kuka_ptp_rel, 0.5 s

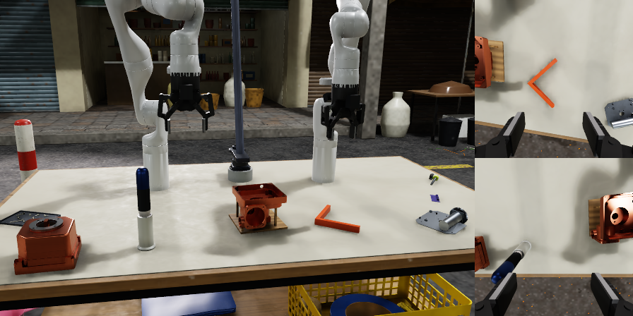R joints -18 26 -49 82 20 81 149, 494 -228 307, 0 0 -100, 0 100 0, 85. L joints -11 16 -32 98 9 69 144, 437 234 269, 0 0 -100, -20 98 0, 70. Camera 1592 -265 513, -96 15 -25, 16 99 0

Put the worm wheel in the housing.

L: PTP_REL {A1 -10.90, A2 1.48, A3 7.20, A4 3.65, A5 -1.03, A6 -5.69, A7 0.27}
L: GRIP(47.3)
